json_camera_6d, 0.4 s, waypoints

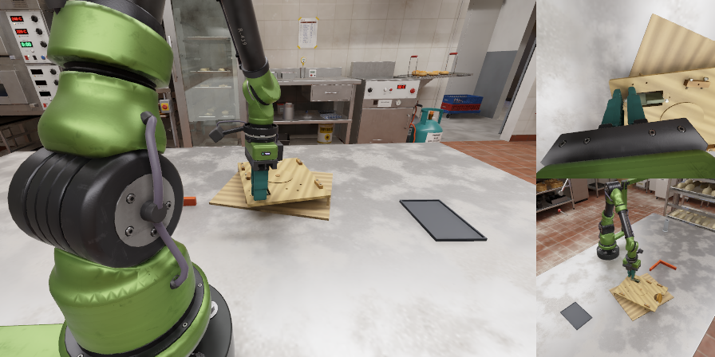R -21 31 557, -4 91 41, -25 -41 88, 13. Camera 314, -1 -90 -43
{"arm": {"position": [-0.021, 0.031, 0.557], "rotation": [-0.966, 0.069, -0.249, -0.255, -0.406, 0.877], "gripper": 0.013}}

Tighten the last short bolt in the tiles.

{"arm": {"position": [-0.020, 0.032, 0.555], "rotation": [-0.890, 0.153, -0.430, -0.455, -0.372, 0.809], "gripper": 0.013}}
